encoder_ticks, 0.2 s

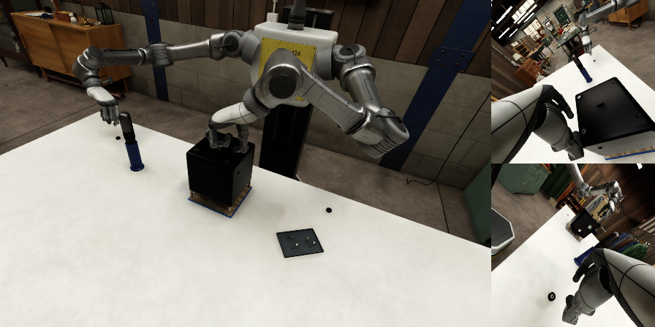R joints 11 74 1 85 118 -81 -83, 535 -555 68, 24 14 -96, 19 96 19, 15, tips 16 28 122, 17 73 123, 7 47 80, -11 43 71. L joints 69 38 -37 100 85 -83 -7, 656 35 231, 0 0 -100, -25 97 0, 15, tips 16 -29 122, 18 -73 124, 7 -47 80, -11 -43 71. Torso joints 612. Base. Camera 1117 276 599, -73 -30 -62, -43 90 7
2174,2888,2065,3018,3394,1129,1104,15,16,28,122,17,73,123,7,47,80,-11,43,71,2830,2476,1623,3181,3019,1104,1970,15,16,-29,122,18,-73,124,7,-47,80,-11,-43,71,612,0,0,2048

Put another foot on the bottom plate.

2176,2907,2006,3060,3330,1193,1269,15,16,29,122,17,73,123,6,47,80,-11,43,70,2830,2476,1623,3182,3018,1104,1970,15,16,-29,122,18,-73,124,7,-47,80,-11,-43,71,612,0,0,2048
